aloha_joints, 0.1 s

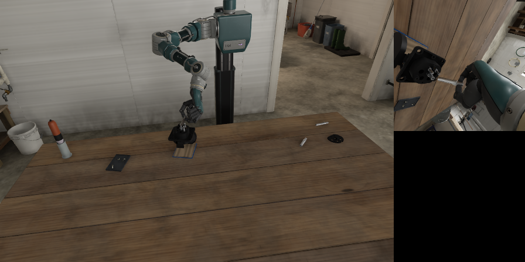R joints 91 48 -103 83 49 -64 -17, 678 -345 224, 22 -81 -54, 69 52 -51, 0, tips 18 36 106, 19 56 107, 7 45 63, -11 43 56, -22 42 51. Torso joints 722. Base. Camera 1581 -350 761, -83 6 -56, 11 99 -6
[1.585, 0.837, -1.796, 1.455, 0.847, -1.118, -0.302, 0.00, 0.018, 0.036, 0.106, 0.019, 0.056, 0.107, 0.007, 0.045, 0.063, -0.011, 0.043, 0.056, -0.022, 0.042, 0.051, 0.722, 0.000, 0.000, 0.000]

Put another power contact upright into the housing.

[1.555, 0.830, -1.796, 1.408, 0.831, -1.070, -0.311, 0.00, 0.018, 0.041, 0.104, 0.019, 0.051, 0.105, 0.007, 0.045, 0.064, -0.011, 0.043, 0.055, -0.022, 0.042, 0.052, 0.722, 0.000, 0.000, 0.000]
